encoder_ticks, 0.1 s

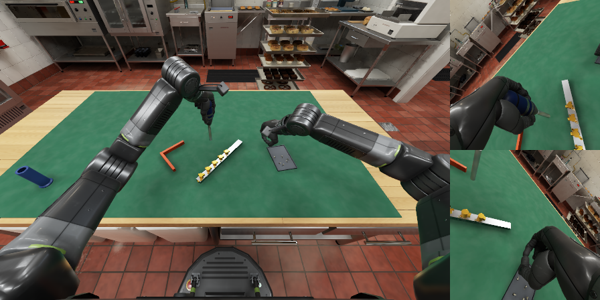R joints 75 48 -76 104 54 -63 38, 542 -176 129, 2 -3 -100, 94 35 1, 0, tips 18 40 105, 19 53 107, 7 44 66, -10 42 58, -21 41 53. L joints 67 16 -42 92 37 -96 31, 579 65 232, 0 0 -100, -97 26 0, 25, tips 16 -26 124, 24 -66 125, 7 -66 125, -10 -43 56, -22 -42 50. Torso joints 265. Base. Head 0 46. Camera 106 -1 591, 65 0 -76, 0 -100 0
2901,2596,1188,3234,2667,1327,2483,0,18,40,105,19,53,107,7,44,66,-10,42,58,-21,41,53,2815,2229,1570,3093,2465,957,2398,25,16,-26,124,24,-66,125,7,-66,125,-10,-43,56,-22,-42,50,265,0,0,2048,2048,2567

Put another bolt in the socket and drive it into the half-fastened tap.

2918,2581,1180,3234,2690,1342,2383,1,17,42,104,19,51,106,7,44,66,-10,42,59,-21,41,52,2816,2229,1570,3093,2466,956,2399,10,20,-60,111,21,-48,119,6,-51,119,-11,-43,56,-22,-42,50,265,0,0,2048,2048,2568
